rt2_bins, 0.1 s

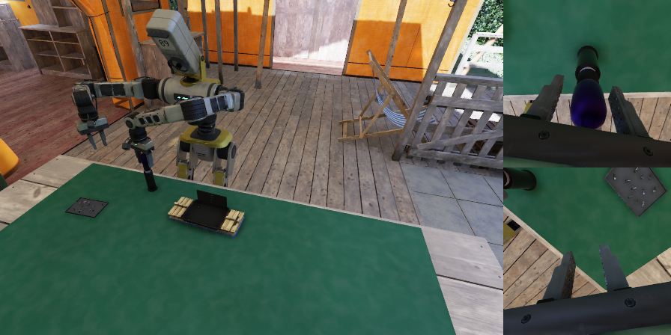R 400 -280 253, 0 0 -100, 88 -48 0, 32. L 345 -108 161, 0 0 -100, -22 -98 0, 58. Base. Camera 1143 638 852, -78 -23 -59, -30 95 2

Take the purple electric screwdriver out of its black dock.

0 128 128 128 128 128 128 182 128 128 128 128 128 128 212 128 128 128
